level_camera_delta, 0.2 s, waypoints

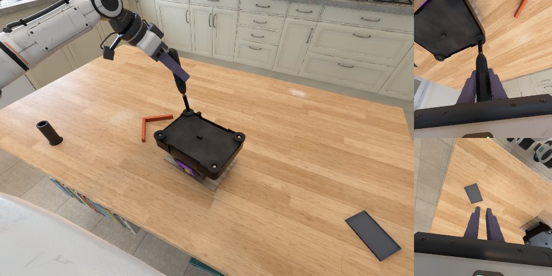R 403 307 104, 2 97 25, -100 0 8, 16. L -79 319 569, 55 79 26, -54 10 83, 28. Base. Head 25 47. Camera 596, 0 73 68, 100 0 0

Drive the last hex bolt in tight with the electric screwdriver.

R500500500500500500500 L503498499500500499490
